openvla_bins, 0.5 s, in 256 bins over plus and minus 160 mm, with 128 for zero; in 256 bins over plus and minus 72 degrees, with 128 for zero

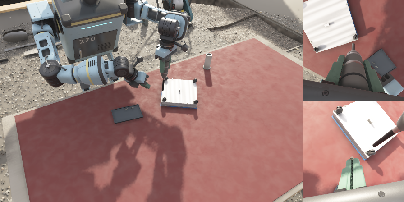R -22 -76 1217, 54 37 76, 79 9 -61, 2. L 64 -156 1138, -3 73 68, -60 53 -60, 36. Base. Camera 909, 1 -72 -70

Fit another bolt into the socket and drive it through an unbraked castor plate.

162 99 154 170 157 142 0 158 55 139 118 115 141 2 128 128 128
